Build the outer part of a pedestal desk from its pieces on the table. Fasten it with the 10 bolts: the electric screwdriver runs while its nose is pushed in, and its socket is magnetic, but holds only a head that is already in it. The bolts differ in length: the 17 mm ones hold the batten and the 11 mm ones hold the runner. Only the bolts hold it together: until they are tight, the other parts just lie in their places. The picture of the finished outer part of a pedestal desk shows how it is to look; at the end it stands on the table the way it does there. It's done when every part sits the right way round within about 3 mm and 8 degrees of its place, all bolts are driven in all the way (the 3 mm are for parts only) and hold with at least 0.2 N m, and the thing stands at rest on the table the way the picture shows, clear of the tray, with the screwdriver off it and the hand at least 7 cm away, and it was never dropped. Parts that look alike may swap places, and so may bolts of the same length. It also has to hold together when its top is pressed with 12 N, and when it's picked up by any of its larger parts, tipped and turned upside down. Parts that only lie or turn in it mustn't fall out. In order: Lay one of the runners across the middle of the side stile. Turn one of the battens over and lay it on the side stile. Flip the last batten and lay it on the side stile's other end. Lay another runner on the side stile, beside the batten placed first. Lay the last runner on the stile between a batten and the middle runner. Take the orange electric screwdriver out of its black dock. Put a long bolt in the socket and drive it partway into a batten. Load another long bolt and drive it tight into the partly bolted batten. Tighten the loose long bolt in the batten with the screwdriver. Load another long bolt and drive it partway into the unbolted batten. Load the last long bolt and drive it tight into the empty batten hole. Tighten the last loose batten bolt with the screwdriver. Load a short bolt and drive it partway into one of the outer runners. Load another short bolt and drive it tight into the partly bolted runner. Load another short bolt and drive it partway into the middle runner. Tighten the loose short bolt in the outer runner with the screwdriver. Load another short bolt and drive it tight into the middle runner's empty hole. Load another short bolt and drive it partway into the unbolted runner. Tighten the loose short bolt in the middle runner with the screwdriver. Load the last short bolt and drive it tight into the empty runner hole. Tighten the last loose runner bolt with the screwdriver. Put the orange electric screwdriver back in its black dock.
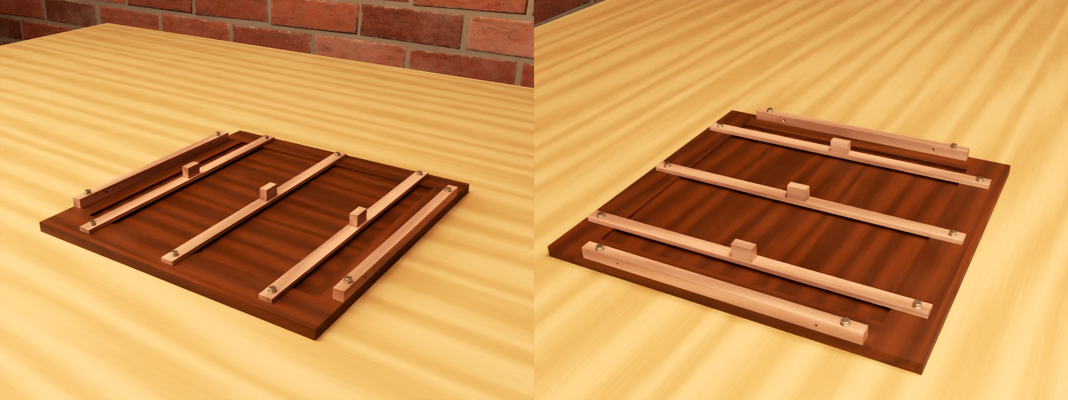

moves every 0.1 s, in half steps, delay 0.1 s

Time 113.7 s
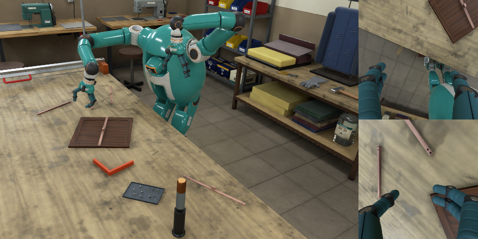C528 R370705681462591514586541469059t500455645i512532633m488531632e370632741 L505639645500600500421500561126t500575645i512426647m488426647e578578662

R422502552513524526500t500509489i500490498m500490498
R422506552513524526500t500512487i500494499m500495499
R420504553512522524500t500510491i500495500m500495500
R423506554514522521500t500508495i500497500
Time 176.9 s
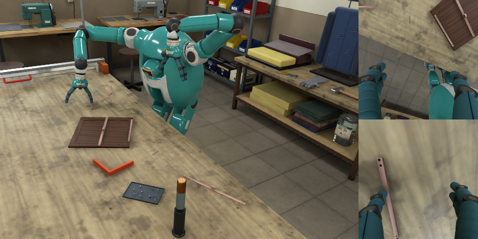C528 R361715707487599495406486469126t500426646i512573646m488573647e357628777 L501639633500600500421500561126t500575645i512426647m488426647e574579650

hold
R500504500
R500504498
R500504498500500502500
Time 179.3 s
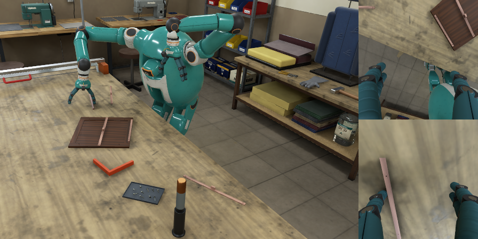C528 R366716708486599496406486469126t500426645i512573646m488573647e357629777 L501639633500600500421500561126t500575645i512426647m488426647e574579650

R502492500
R493492498
R487490497
R487490497
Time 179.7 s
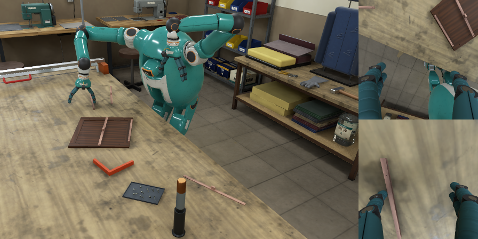C528 R365714707486599496406486469126t500426645i512573646m488573647e357628777 L501639633500600500421500561126t500575645i512426647m488426647e574579650

R491494498
hold
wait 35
R500502500
R500506500
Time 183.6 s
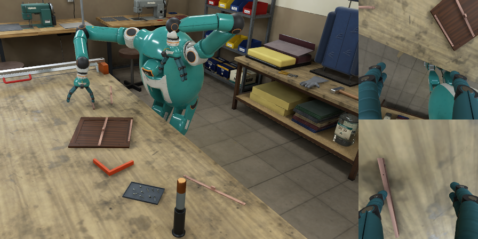C528 R363713707486599496406486469126t500426645i512573646m488573647e357628777 L501639633500600500421500561126t500575645i512426647m488426647e574579650

R502508500
R500506500
R500504500
R500504500
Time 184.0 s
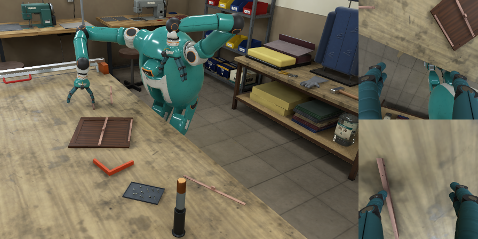C528 R363715707486599496406486469126t500426645i512573646m488573647e357628777 L501639633500600500421500561126t500575645i512426647m488426647e574579650

R502506500
hold
R500504500
R500500500
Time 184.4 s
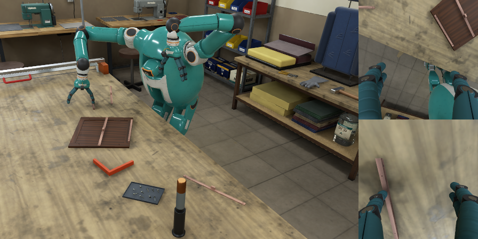C528 R364716707487599496406486469126t500426645i512573646m488573647e357629777 L501639633500600500421500561126t500575645i512426647m488426647e574579650

hold
hold
hold
Rt500499500
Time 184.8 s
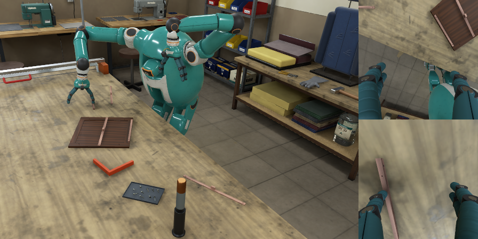C528 R364715707487599496406486469126t500426645i512573646m488573647e357629777 L501639633500600500421500561126t500575645i512426647m488426647e574579650

hold
hold
hold
R500502500
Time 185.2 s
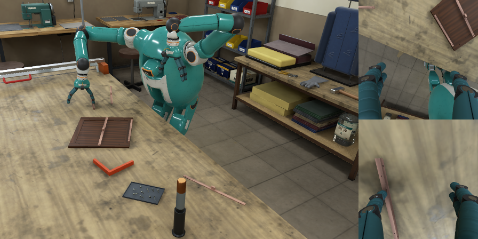C528 R364715707487599496406486469126t500425645i512573646m488573647e357629777 L501639633500600500421500561126t500575645i512426647m488426647e574579650

R499504502t500501500
R503504503
R507504504t500501501
R509504504
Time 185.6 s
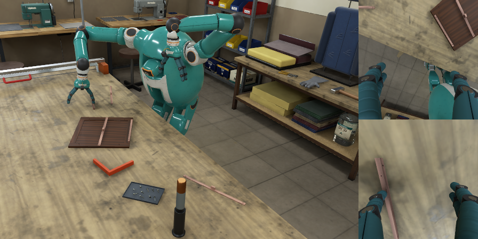C528 R364716707487599496406486469126t500426645i512573646m488573647e357629777 L501639633500600500421500561126t500575645i512426647m488426647e574579650

R507504502t500501501
R507504502
R507502504t500502501
R507500502t500503501
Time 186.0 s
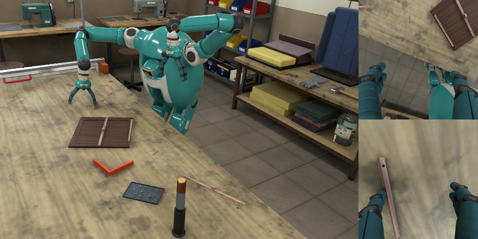C528 R366716708487599496406486469126t500425645i512573646m488573647e357629777 L501639633500600500421500561126t500575645i512426647m488426647e574579650

R507498502
R509496502t500501500
R509492502t500503499i500495500m500496500
R507488502t500510499i500487500m500488500
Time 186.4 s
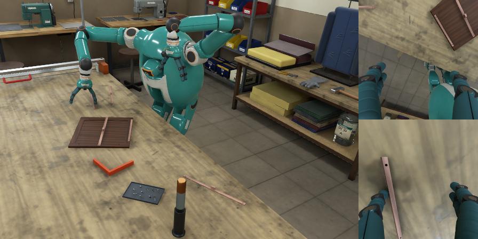C528 R368716709486599496406486469126t500428646i512573646m488573647e357629778 L501639633500600500421500561126t500575645i512426647m488426647e574579650

R506488500501502498500t500510499i500488500
R512488499t500510500i500489500m500490500
R518488500501500496500t500507500i500488500m500490500
R523492500502498493500t500506500i500488500m500489500
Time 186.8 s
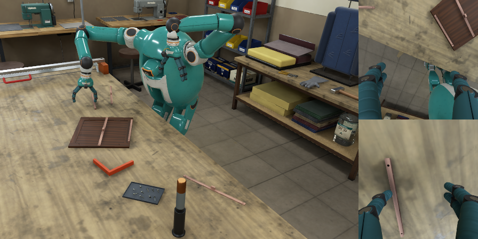C528 R370713709487599496406487470105t500438646i512559647m488561647e357628778 L501639633500600500421500561126t500575645i512426647m488426647e574579650

R525498500502500493500t500505500i500488500m500489500
R527500500502500493500t500506499i500488494m500489499
R527500500502500493500t500507500i500488490m500489495
R527500500502500493500t500508500i500487485m500489490
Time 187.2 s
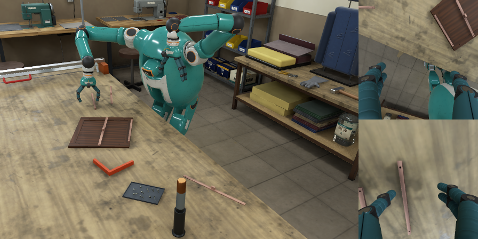C528 R375712709492600498405492469083t500446646i512544646m488548647e357628777 L501639633500600500421500561126t500575645i512426647m488426647e574579650

R527500500502500493500t500509497i500489489m500487485
R524500498502500493500t500509494i500490494m500489489
R522500497500500494500t500509491i500490498m500490493
R518500498501500496500t500512487i500494499m500491497
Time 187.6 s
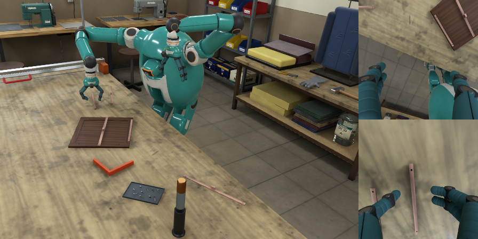C528 R381712709497600500405497469057t500456643i512529631m488531633e357629775 L501639633500600500421500561126t500575645i512426647m488426647e574579650

R512500499501500498500t500511489i500494499m500494499
Rt500509493i500495500m500495500
Rt500506498i500496500m500495500
R500500500t500505500
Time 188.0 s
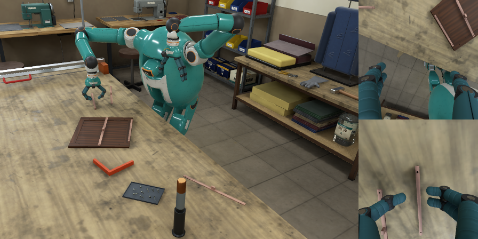C528 R384712708499600500405499469035t500470630i512521630m488523631e357630774 L501639633500600500421500561126t500575645i512426647m488426647e574579650

Rt500505500
Rt500505499i500499499
Rt500508497i500496498m500497498
Rt500511495i500492496m500493496
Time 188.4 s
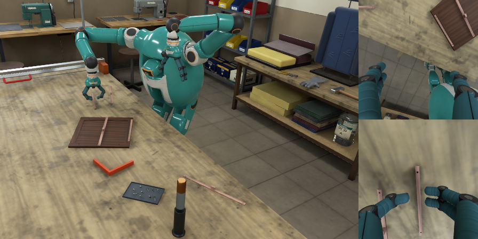C528 R384712708499600500405499469025t500477629i512519630m488519630e357630774 L501639633500600500421500561126t500575645i512426647m488426647e574579650

Rt500510496i500491497m500492497
Rt500507498i500495498
Rt500495504i500506503m500505503
hold
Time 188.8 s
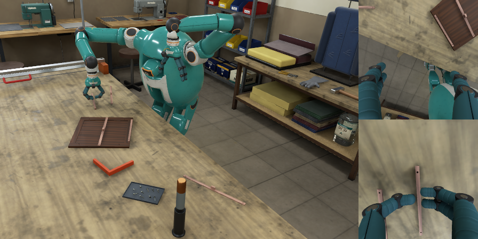C528 R384712708499600500405499469007t500487625i512511627m488512627e357630774 L501639633500600500421500561126t500575645i512426647m488426647e574579650

hold
hold
hold
hold
hold
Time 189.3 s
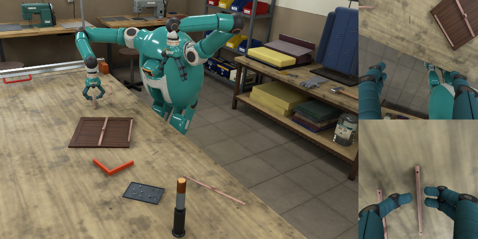C528 R384712708499600500405499469021t500480629i512518630m488519630e357630774 L501639633500600500421500561126t500575645i512426647m488426647e574579650

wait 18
R500508500
R500524502
R500538500500500498500
R502546500
R500540498
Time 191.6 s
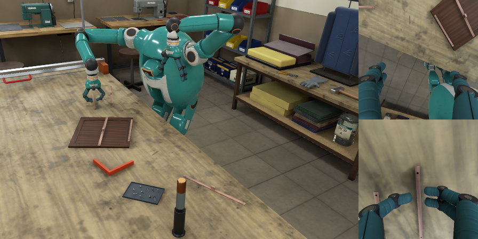C528 R384717709500600500405500469021t500480629i512518630m488519630e357633773 L501639633500600500421500561126t500575645i512426647m488426647e574579650

R498524500
R500510500
hold
hold
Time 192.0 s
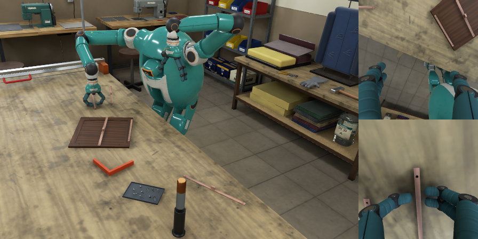C528 R384723708500600500405500469021t500480629i512518630m488519630e357636772 L501639633500600500421500561126t500575645i512426647m488426647e574579650

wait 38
R500502500
R500506500
R500508500
R500508500
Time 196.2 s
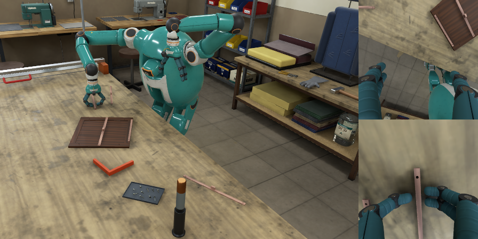C528 R384724708500600500405500469021t500480629i512518630m488519630e357636772 L501639633500600500421500561126t500575645i512426647m488426647e574579650

R500506500
R500500500
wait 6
Rt500502500
Rt500505500i500495500m500495500
Rt500506500
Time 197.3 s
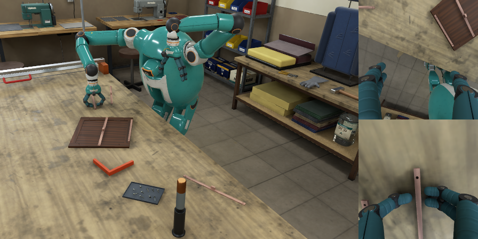C528 R384724708500600500405500469020t500481629i512518630m488519630e357637772 L501639633500600500421500561126t500575645i512426647m488426647e574579650

R500502500
Rt500503500i500495500m500495500
Rt500502500i500496500m500496500
Rt500502500i500496500m500496500
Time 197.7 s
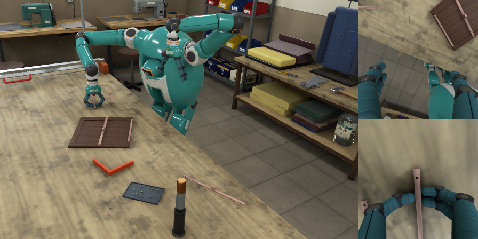C528 R384724708500600500405500469010t500486629i512513630m488514630e357637772 L501639633500600500421500561126t500575645i512426647m488426647e574579650

Rt500498500i500495500m500495500
Rt500500499i500499500m500499500
Rt500503498i500499499m500499499
Rt500506497i500498498m500498498
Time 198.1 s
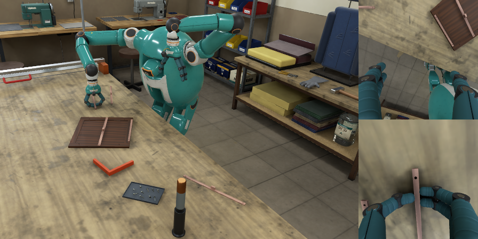C528 R384724708500600500405500469007t500486629i512510630m488510630e357637772 L501639633500600500421500561126t500575645i512426647m488426647e574579650

Rt500506497i500497498m500497498
Rt500506497i500496498m500496498
Rt500505498
hold
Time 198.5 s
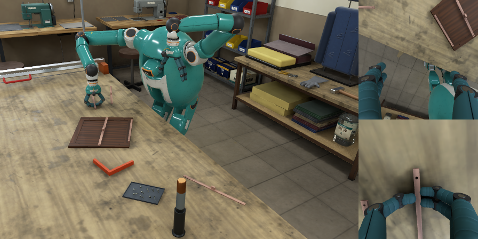C528 R384724708500600500405500469005t500488628i512510630m488510630e357637772 L501639633500600500421500561126t500575645i512426647m488426647e574579650

R500498500i500495498
R500496500m500495498
R500486500
R500472500
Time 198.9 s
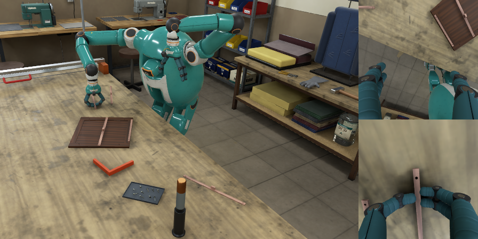C528 R384724708500600500405500469005t500488628i512510630m488510630e357637772 L501639633500600500421500561126t500575645i512426647m488426647e574579650

R499460496500494500500
R498450490500484500500
R496454474500466500500
R494468452500438500500
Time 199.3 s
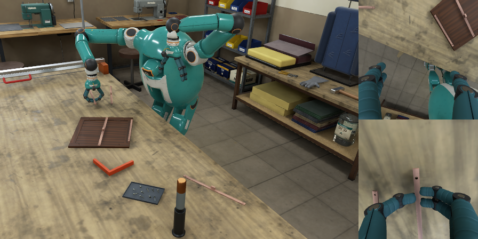C528 R383714707500600500408500460005t500488629i512510630m488510630e357633773 L501639633500600500421500561126t500575645i512426647m488426647e574579650

R493482430500412500500
R492492419500396500500e500508426
R493496415500388502500
R491496414500386502500
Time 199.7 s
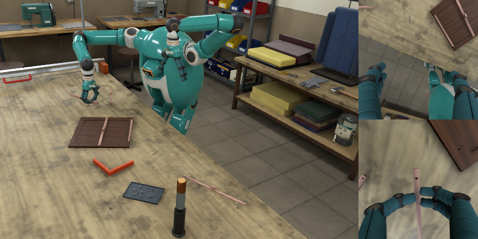C528 R382711689500600500464500407005t500488629i512510630m488510630e357634757 L501639633500600500421500561126t500575645i512426647m488426647e574579649

R488496412500386500500
R486498413500386500500e518506425
R486500411498386500500
R491502414498388500500
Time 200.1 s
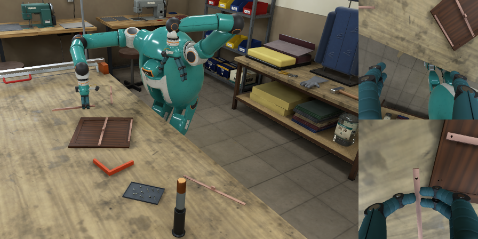C528 R379710672500600501537500407005t500488629i512510630m488510630e359635744 L501639633500600500421500561126t500575645i512426647m488426647e574579649

R492504418500390500500
R490498418498392500500
R491500424498398500500e535502434
R490508436498412500500
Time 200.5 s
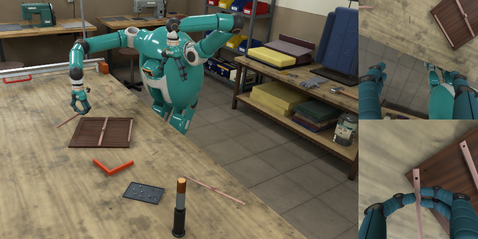C528 R377711654501600501593499464005t500488629i512510630m488510630e366638728 L501639633500600500421500561126t500575645i512426647m488426647e574578650

R492516451499434502500
R497528470499462502500
R499532486498484500500
R499530496
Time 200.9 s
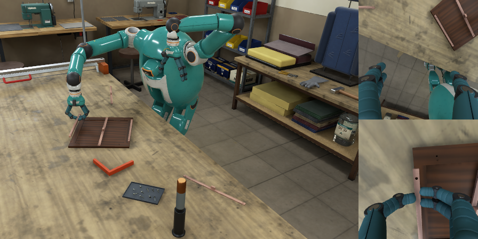C528 R376716644500600500600500506005t500488629i512510630m488510630e374642717 L501639633500600500421500561126t500575645i512426647m488426647e574579650

R500520500
hold
R500502500
hold
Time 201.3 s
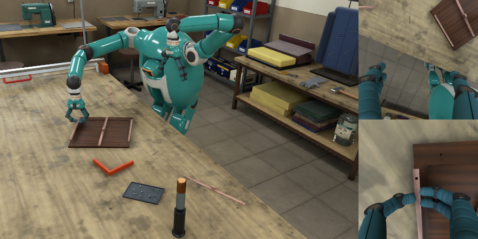C528 R376719644500600500600500506005t500488629i512510630m488510630e374643717 L501639633500600500421500561126t500575645i512426647m488426647e574579650

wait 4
Rt500505498
hold
hold
hold
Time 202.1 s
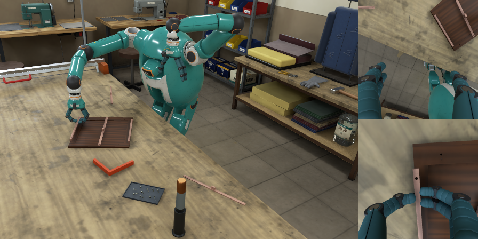C528 R376719644500600500600500506005t500488629i512510630m488510630e374643717 L501639633500600500421500561126t500575645i512426647m488426647e574579650

hold
hold
hold
hold
Rm500495497
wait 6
R500502500
R502506500
R502510500
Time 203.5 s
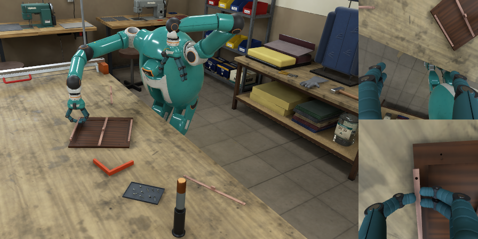C528 R376719644500600500600500506005t500488629i512510630m488510630e374643717 L501639633500600500421500561126t500575645i512426647m488426647e574579650

R500510498
R500510498
hold
R500504500
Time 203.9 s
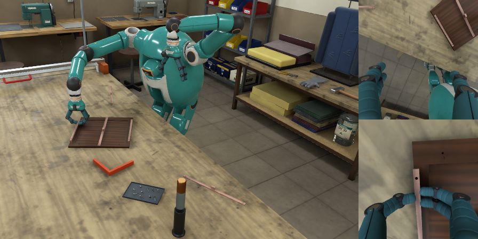C528 R376721644500600500600500506005t500488629i512510630m488510630e375644716 L501639633500600500421500561126t500575645i512426647m488426647e574579650

R500504500
R500504500
hold
hold
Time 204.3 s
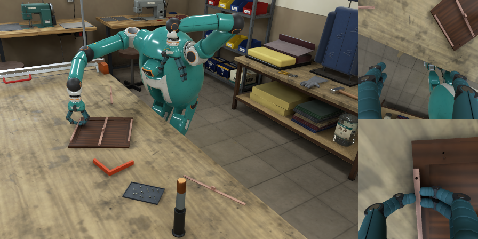C528 R376722644500600500600500506005t500488629i512510630m488510630e375645716 L501639633500600500421500561126t500575645i512426647m488426647e574579650

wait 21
Rt500503499i500497499m500497499
Rt500501500i500499500m500499500
Rt500499500i500501500m500501500
Rt500498500i500502500m500502500
hold
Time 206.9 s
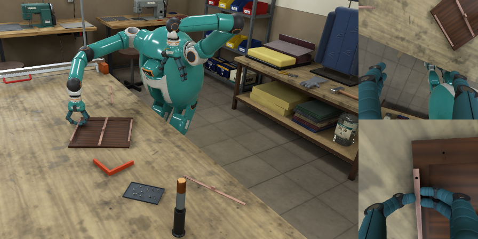C528 R376722644500600500600500506006t500487629i512511631m488511630e375645716 L501639633500600500421500561126t500575645i512426647m488426647e574579650

hold
Rt500495500i500505500m500505500
R500498500i500505500m500505500
R500490500i500505500m500505500
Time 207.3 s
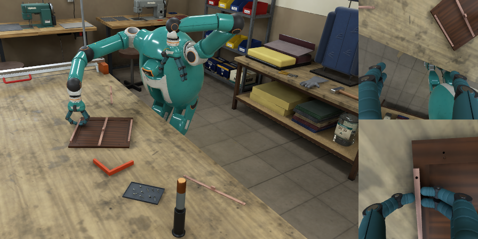C528 R376722644500600500600500506013t500483629i512514630m488514630e375645716 L501639633500600500421500561126t500575645i512426647m488426647e574579650

R500478500t500497500i500505500m500505500
R500466500t500496500i500505500m500505500
R498450500t500494500i500506500m500506500e492468502
R498442500t500496500
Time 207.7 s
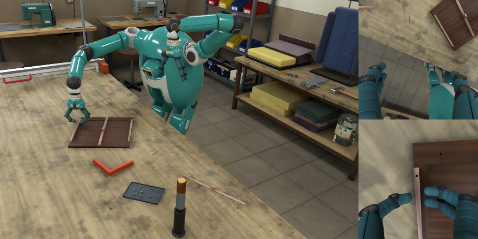C528 R376717644500600500600500506022t500480629i512519630m488519630e374643717 L501639633500600500421500561126t500575645i512426647m488426647e574579650

R500452500t500495500i500505500m500505500
R502470500
R500484498
R500494498
